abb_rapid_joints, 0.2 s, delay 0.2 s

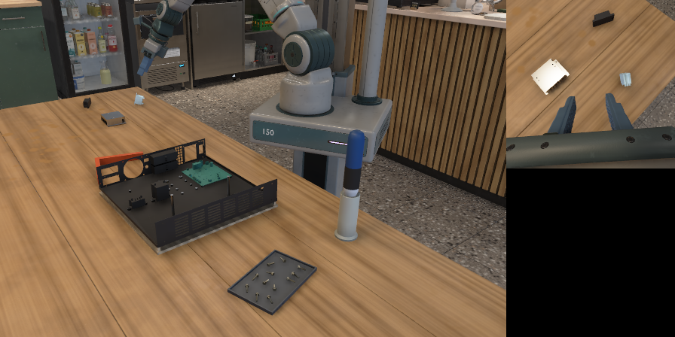R joints 114 40 12 94 21 23 -52, -53 -634 917, 15 -47 -87, -95 -31 0, 42. Torso joints 505. Base. Camera 1267 363 1304, -83 -36 -43, -40 92 0
MoveAbsJ [114.0,39.9,12.3,94.3,21.4,23.4,-52.5], vmax, fine, tool0;
g_MoveTo 42.2;
Set_torso [504.8];
Set_base [0.0,0.0,0.0];

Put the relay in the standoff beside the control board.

MoveAbsJ [135.1,59.1,34.6,85.2,23.1,15.0,-77.2], vmax, fine, tool0;
